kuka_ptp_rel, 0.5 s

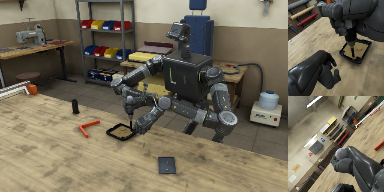R joints 72 26 -88 117 147 74 -5, 545 44 203, 61 79 6, 78 -61 15, 0, tips 36 65 102, 20 37 70, 5 35 70, -9 30 66, -21 29 65. L joints 66 42 -58 114 55 -70 47, 505 86 57, -9 -24 -97, -94 34 0, 3, tips 17 -34 107, 18 -60 108, 6 -43 74, -10 -40 66, -21 -39 60. Torso joints 183. Base. Camera 1239 922 734, -62 -69 -39, -74 67 -2

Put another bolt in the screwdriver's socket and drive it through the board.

R: PTP_REL {A1 -0.59, A2 -0.17, A3 -0.24, A4 -0.38, A5 -0.78, A6 -0.09, A7 0.30}
R: SET_thumb({thumb_x 0.3, thumb_y 0.1, thumb_z -0.9})
L: GRIP(2.0)
